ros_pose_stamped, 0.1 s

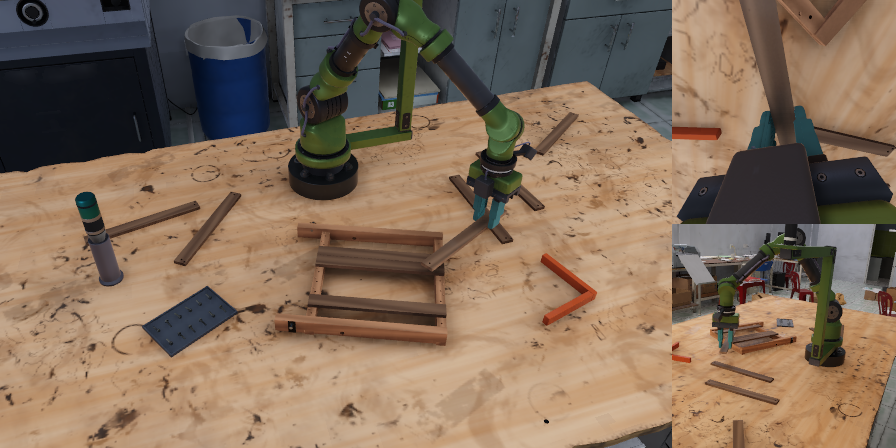R 325 260 68, 0 0 -100, -89 -45 0, 26. Camera 1163 -335 857, -74 23 -64, 30 95 0
pose: {position: {x: 0.3248, y: 0.2600, z: 0.0684}, orientation: {x: -0.852, y: 0.524, z: -0.001, w: 0.001}}
gripper: {position: 0.0263}

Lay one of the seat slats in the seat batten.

pose: {position: {x: 0.3508, y: 0.2163, z: 0.0704}, orientation: {x: -0.798, y: 0.603, z: -0.002, w: -0.003}}
gripper: {position: 0.0225}
